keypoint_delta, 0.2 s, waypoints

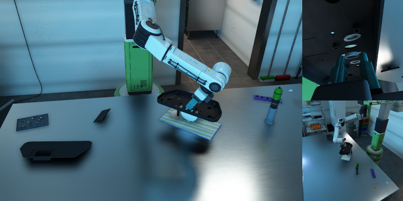R 186 704 1036, -42 87 28, -55 0 -83, 24. Base. Camera 844, 0 55 84, 100 0 0

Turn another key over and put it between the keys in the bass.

R502504498496499498501499505
